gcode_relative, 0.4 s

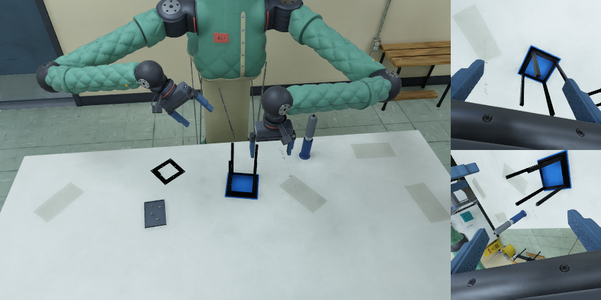R 620 -163 345, 15 67 -73, -21 -70 -68, 110. L 756 70 286, 1 0 -100, 0 -100 0, 110. Base. Camera 1534 -140 1114, -69 5 -72, 8 100 -1

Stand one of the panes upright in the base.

T1 G91 G1 X-11.5 Y33.6 Z14.0 A-0.8 B-0.6 C2.1 S110.0
